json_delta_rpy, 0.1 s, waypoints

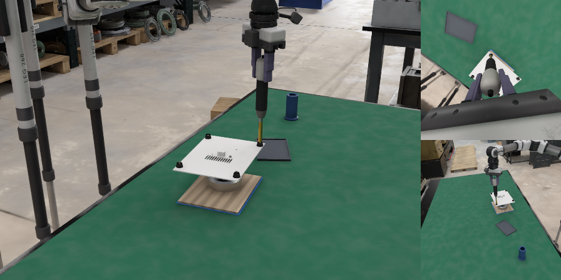R 849 -65 288, 0 0 -100, 87 -50 0, 34. Base. Camera 1331 -1240 670, -43 81 -40, 88 47 -1

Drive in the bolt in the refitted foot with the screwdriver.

{"arm": {"position": {"x": 0.8, "y": 2.7, "z": -4.0}, "rotation": {"roll": -0.7, "pitch": 0.1, "yaw": 0.0}, "grip": 0.22}, "base": {"forward": -0.4, "left": 0.6, "turn_left": 0.0}}
